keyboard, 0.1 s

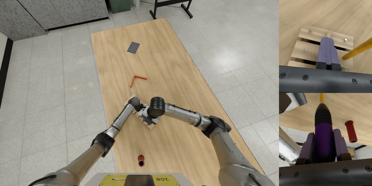R 52 642 69, -20 94 -28, 83 1 -56, 31. L 84 792 114, 73 43 -53, -59 0 -81, 0. Base. Head 0 69. Camera 1615, 0 93 37, 100 0 0

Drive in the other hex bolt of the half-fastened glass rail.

R> x31
